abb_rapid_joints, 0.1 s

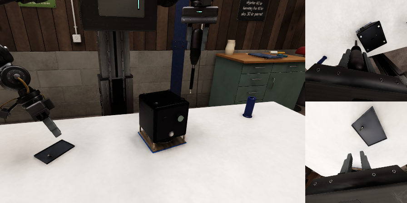R joints 47 64 -87 107 -36 -12 15, 409 -328 102, 20 40 -90, -95 -15 -27, 24. L joints 112 22 -111 110 -71 15 -45, 494 156 384, 1 -1 -100, -67 -74 0, 35. Torso joints 877. Base. Camera 1010 -241 447, -83 38 -40, 41 91 2
T_ROB_R: MoveAbsJ [47.0,64.5,-86.7,107.2,-35.5,-12.5,14.9], vmax, fine, tool0;
T_ROB_R: g_MoveTo 24.0;
T_ROB_L: MoveAbsJ [112.4,22.2,-110.8,110.3,-70.9,14.6,-45.0], vmax, fine, tool0;
T_ROB_L: g_MoveTo 35.3;
Set_torso [877.1];
Set_base [0.0,0.0,0.0];

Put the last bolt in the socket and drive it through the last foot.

T_ROB_R: MoveAbsJ [42.0,63.5,-84.0,102.8,-32.1,-12.7,35.2], vmax, fine, tool0;
T_ROB_L: MoveAbsJ [112.5,22.1,-110.7,110.2,-71.0,14.7,-44.7], vmax, fine, tool0;
T_ROB_L: g_MoveTo 0.2;
Set_base [-0.1,0.0,0.0];
